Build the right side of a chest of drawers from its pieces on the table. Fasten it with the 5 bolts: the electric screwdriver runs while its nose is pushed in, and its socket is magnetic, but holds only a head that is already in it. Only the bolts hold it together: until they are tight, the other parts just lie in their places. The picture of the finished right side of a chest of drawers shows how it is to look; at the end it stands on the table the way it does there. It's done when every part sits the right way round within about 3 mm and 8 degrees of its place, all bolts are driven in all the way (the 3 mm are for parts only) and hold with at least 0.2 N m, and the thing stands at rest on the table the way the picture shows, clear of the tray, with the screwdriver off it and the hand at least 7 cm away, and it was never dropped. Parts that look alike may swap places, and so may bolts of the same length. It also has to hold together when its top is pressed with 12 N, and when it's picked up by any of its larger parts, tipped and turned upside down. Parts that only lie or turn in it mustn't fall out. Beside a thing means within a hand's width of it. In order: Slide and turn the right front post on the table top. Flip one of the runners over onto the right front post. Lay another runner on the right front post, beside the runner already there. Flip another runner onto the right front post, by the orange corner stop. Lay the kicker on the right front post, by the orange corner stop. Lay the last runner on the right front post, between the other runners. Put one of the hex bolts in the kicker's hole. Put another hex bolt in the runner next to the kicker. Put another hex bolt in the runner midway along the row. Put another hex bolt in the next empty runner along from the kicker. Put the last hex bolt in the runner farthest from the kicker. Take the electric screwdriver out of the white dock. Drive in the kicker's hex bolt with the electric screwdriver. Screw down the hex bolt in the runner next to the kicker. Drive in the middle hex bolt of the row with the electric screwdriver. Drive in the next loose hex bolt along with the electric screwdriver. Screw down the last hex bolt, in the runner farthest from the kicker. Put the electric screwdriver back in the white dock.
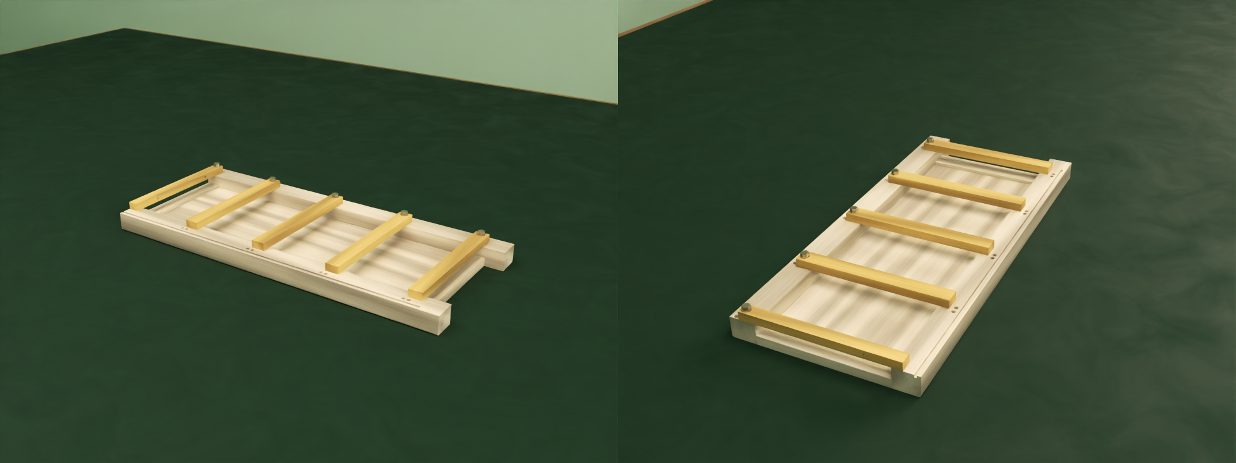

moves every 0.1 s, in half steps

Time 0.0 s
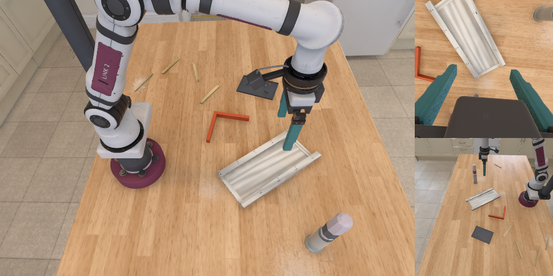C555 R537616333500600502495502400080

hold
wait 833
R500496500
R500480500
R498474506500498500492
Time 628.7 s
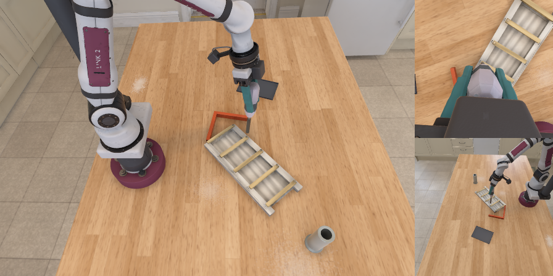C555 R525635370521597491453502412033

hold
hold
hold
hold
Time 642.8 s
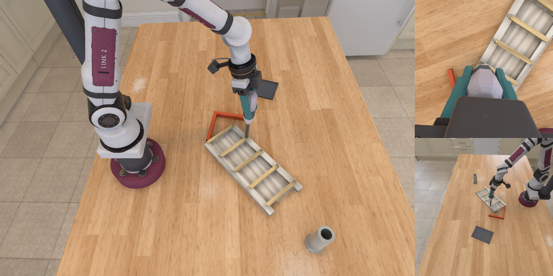C555 R525644371521597490453502412033

hold
R500506500
R500506500
hold
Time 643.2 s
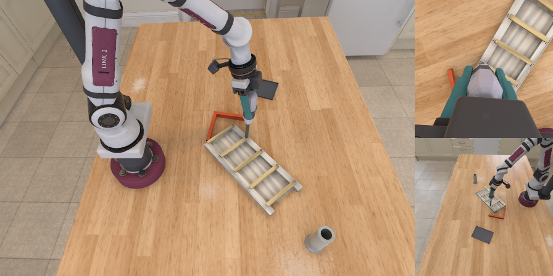C555 R525644371521597490453501412033

R500506500
hold
R498506500
hold
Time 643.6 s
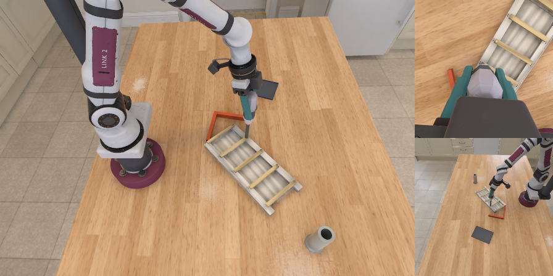C555 R525644371521597490453501412033

R500506500
hold
hold
R500506500
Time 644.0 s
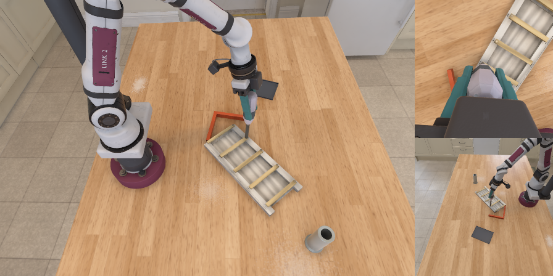C555 R525644371521597490453501412033

hold
hold
R500506500
hold
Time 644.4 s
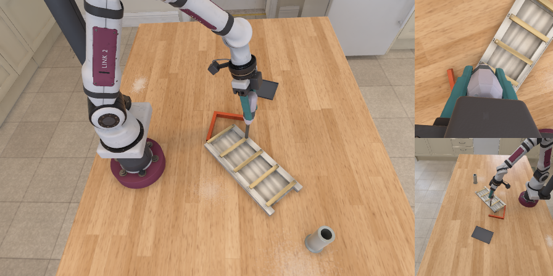C555 R525645371521597491454501411033

hold
hold
hold
hold
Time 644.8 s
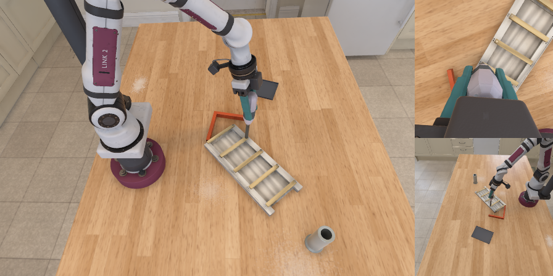C555 R525645371521597491453501412033

hold
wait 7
R500502500
R500498498
R500496498
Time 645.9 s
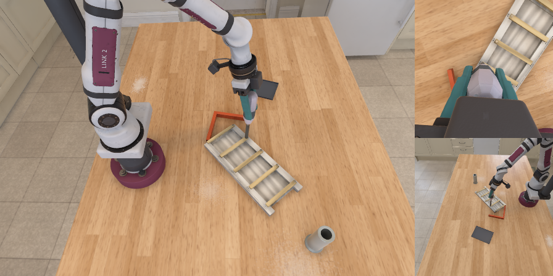C555 R525644370521597491453502412033

R500498498502500500500
R504500494504500504500
R508500490508500506500
R512502484512500510500
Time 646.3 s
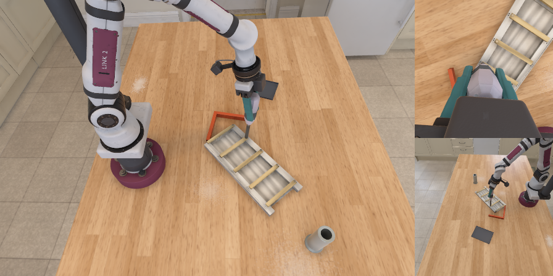C555 R526644369517598496454504412033

R514504480516500512500
R516506478516502512500
R516506478516502512500
R518506478518500512500
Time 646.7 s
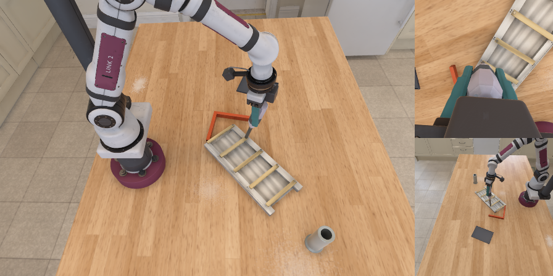C555 R529645365506599510453511413033

R518508476518500512500
R518508478516502510500
R516508480514502510500
R514508484512500508500
